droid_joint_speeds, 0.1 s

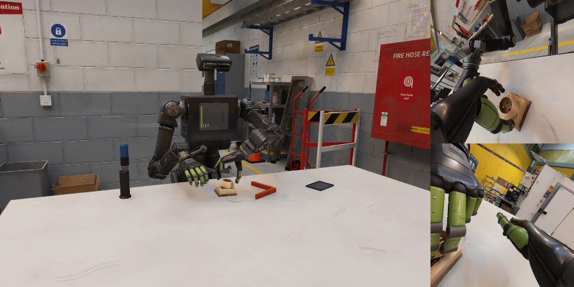R joints 6 16 -4 121 13 -59 18, 522 -200 55, 46 19 -86, 88 -4 47, 0, tips 65 96 80, 23 81 105, 5 84 111, -14 79 106, -31 68 91. L joints 70 2 -62 54 101 -91 -83, 477 -73 67, -4 -12 -99, 64 76 -11, 65, tips 15 -7 124, 24 -87 126, 7 -87 126, -9 -40 66, -21 -39 59. Torso joints 324. Base. Camera 1666 -576 468, -92 34 -19, 35 94 1

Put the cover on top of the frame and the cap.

[0.00, 0.00, 0.00, 0.00, 0.00, 0.00, 0.00, 1.00, 0.000, 0.000, 0.000, 0.000, 0.000, 0.000, 0.000, 0.000, 0.000, 0.000, 0.000, 0.000, 0.000, 0.000, 0.000, -0.06, -0.01, -0.02, -0.02, -0.03, 0.04, -0.04, 0.55, 0.000, -0.068, -0.010, 0.000, 0.039, 0.000, 0.000, 0.034, 0.000, 0.000, 0.000, 0.000, 0.000, 0.010, -0.010, 0.000, 0.000, 0.000, 0.00]
